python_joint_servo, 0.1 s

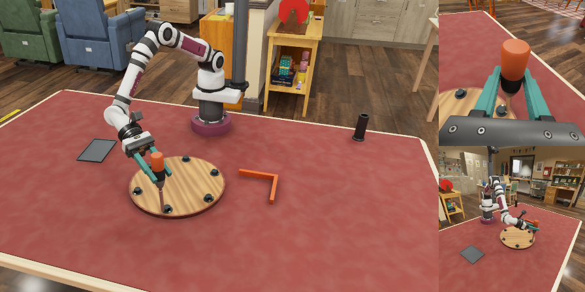R joints 21 53 87 64 76 22, 556 26 156, 51 77 -38, 83 -56 -1, 34. Camera 1225 368 724, -81 -22 -54, -27 96 1
arm.servo_j([0.359, 0.929, 1.521, 1.113, 1.331, 0.385])
arm.gripper.move(0.034)

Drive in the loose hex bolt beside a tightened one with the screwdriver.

arm.servo_j([0.357, 0.930, 1.523, 1.117, 1.326, 0.381])
arm.gripper.move(0.025)
